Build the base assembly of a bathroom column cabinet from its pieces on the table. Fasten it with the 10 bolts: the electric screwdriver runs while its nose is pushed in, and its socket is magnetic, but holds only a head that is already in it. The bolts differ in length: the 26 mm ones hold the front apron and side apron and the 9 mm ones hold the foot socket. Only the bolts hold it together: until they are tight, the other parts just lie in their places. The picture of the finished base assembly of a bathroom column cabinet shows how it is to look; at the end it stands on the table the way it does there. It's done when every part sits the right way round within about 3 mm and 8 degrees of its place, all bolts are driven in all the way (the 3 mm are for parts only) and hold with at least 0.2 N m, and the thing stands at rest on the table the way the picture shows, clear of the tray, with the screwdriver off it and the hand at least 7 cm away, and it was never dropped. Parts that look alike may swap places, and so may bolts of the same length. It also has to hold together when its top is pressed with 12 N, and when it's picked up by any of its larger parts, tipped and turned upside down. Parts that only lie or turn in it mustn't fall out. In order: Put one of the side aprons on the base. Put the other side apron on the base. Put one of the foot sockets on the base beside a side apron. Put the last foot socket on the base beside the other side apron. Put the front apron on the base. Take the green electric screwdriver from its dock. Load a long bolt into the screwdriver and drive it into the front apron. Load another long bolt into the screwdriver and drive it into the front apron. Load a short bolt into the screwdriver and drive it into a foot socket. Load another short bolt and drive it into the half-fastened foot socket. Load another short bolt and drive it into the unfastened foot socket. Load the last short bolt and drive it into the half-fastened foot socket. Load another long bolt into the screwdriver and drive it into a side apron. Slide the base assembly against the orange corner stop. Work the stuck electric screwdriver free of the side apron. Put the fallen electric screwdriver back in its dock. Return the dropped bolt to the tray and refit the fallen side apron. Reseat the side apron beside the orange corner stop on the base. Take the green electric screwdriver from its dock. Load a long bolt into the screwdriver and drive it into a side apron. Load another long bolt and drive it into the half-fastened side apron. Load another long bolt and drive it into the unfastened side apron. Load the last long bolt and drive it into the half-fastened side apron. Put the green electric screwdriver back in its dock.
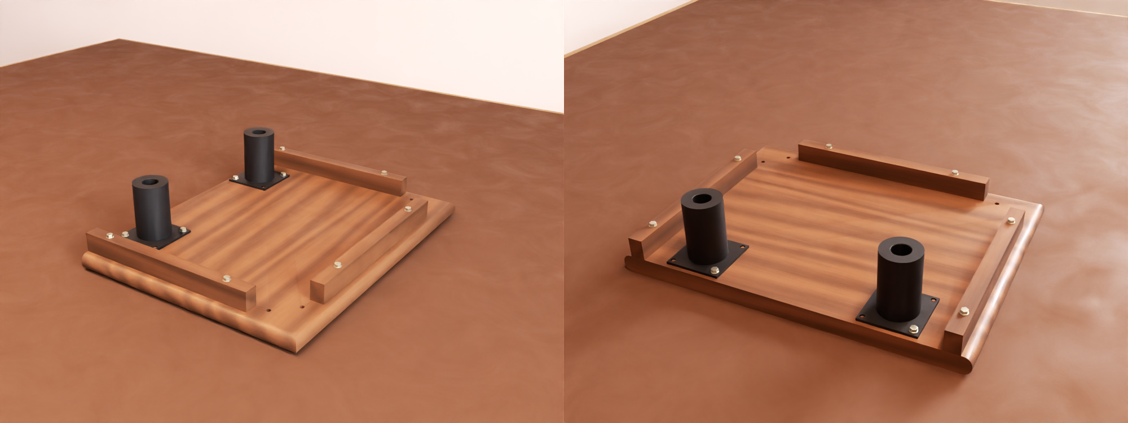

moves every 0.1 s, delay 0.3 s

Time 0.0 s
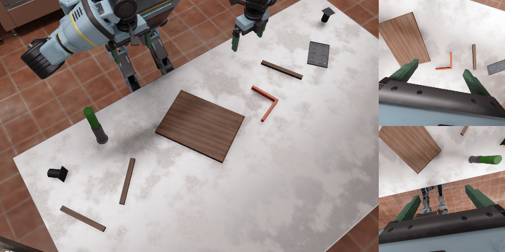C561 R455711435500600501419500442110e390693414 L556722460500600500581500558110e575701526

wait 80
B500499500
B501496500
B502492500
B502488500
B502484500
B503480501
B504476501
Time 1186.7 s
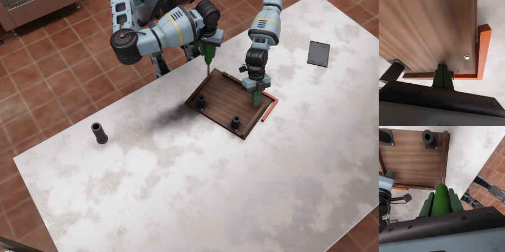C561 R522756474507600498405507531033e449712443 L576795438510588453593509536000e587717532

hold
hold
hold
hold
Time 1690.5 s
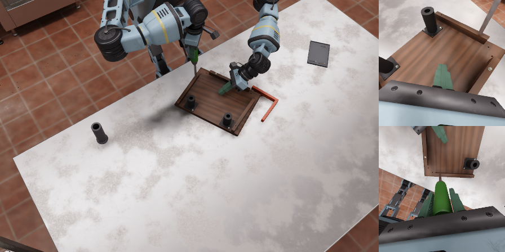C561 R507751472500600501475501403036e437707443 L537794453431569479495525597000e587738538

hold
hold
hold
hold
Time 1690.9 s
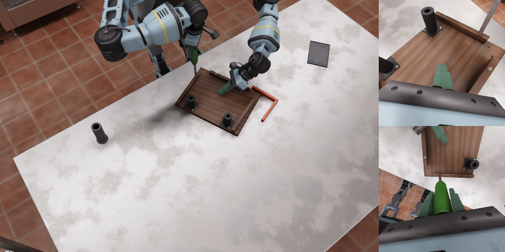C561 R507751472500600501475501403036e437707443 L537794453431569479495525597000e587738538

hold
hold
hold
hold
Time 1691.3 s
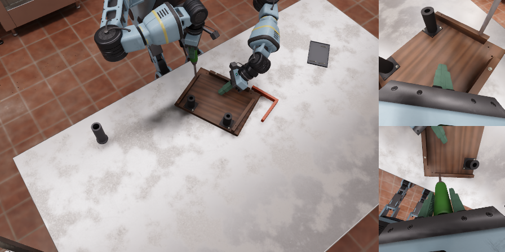C561 R507751472500600501475500403036e437707443 L537794453431569479495525597000e587738538

hold
hold
hold
hold
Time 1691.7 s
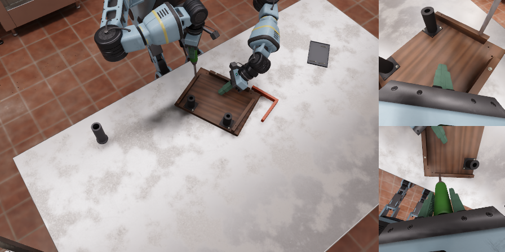C561 R507751472500600501475501403036e437707443 L537794453431569479495525597000e587738538

hold
hold
hold
hold
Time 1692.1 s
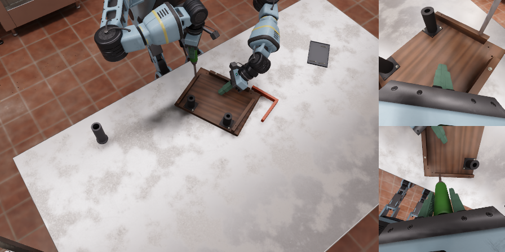C561 R507751472500600501475501403036e437707443 L537794453431569479495525597000e587738538

hold
hold
hold
hold
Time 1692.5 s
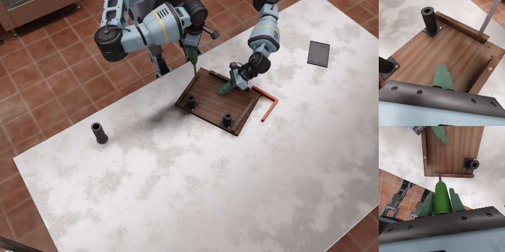C561 R507751472500600501475501403036e437707443 L537794453431569479495525597000e587738538

hold
hold
hold
hold
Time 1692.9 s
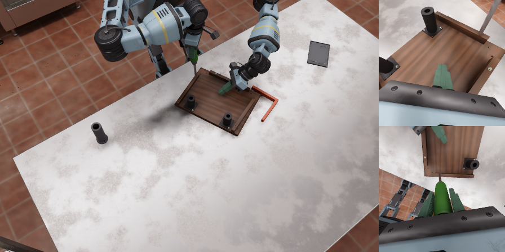C561 R507751472500600501475501403036e437707443 L537794453431569479495525597000e587738538

hold
hold
hold
hold
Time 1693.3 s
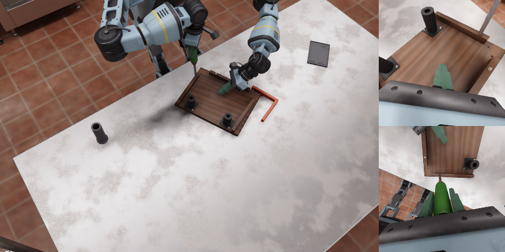C561 R507751472500600501475501403036e437707443 L537794453431569479495525597000e587738538

hold
hold
hold
hold
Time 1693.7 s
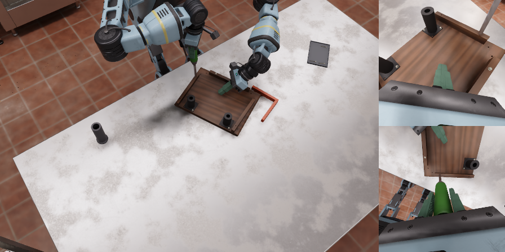C561 R507751472500600501475501403036e437707443 L537794453431569479495525597000e587738538

hold
hold
hold
hold
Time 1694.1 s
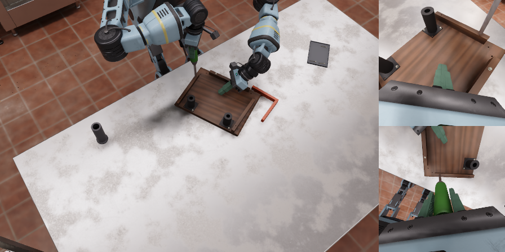C561 R507751472500600501475501403036e437707443 L537794453431569479495525597000e587738538

hold
hold
hold
hold
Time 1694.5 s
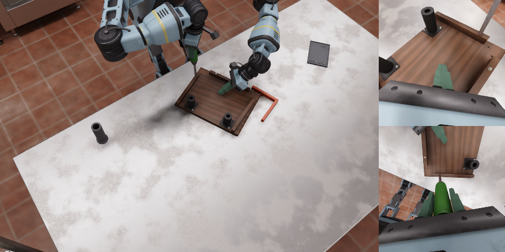C561 R507751472500600501475501403036e437707443 L537794453431569479495525597000e587738538

hold
hold
hold
hold
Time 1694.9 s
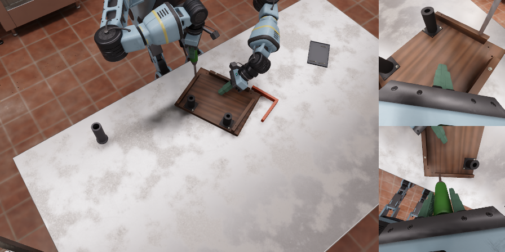C561 R507751472500600501475501403036e437707443 L537794453431569479495525597000e587738538

hold
hold
R501501499501500500530
hold
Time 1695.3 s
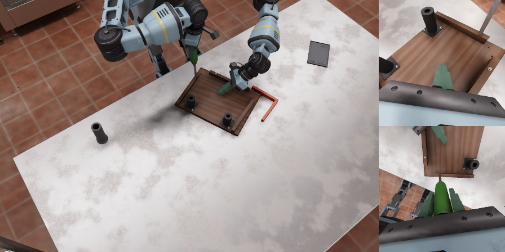C561 R507751472500600501475501403036e437707443 L537794453431569479495525597000e587738538

hold
hold
R500501498500506500500
R499501498500522500500
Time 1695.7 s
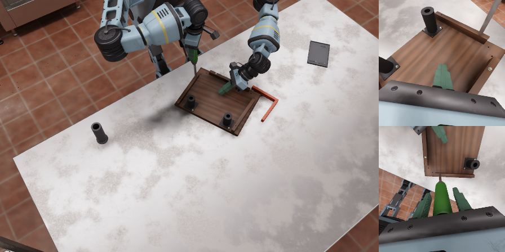C561 R507751472500600501475501403066e437707443 L537794453431569479495525597000e587738538

R499501499500536500500e498495500
R499501499500541501500
R500500500500541501500
R501500500500540500500
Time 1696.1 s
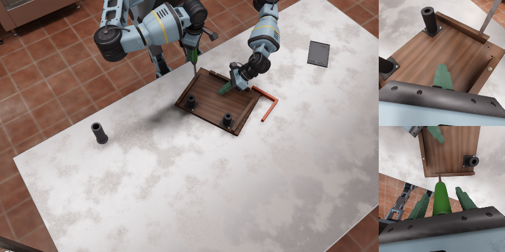C561 R507751472500600501454501411066e436706443 L537794453431569479495525597000e587738538

R500501499501541500500
R500501498501541500500e497496501
R501501498500541500500 Le496504500
R501502498500541500500e499496500
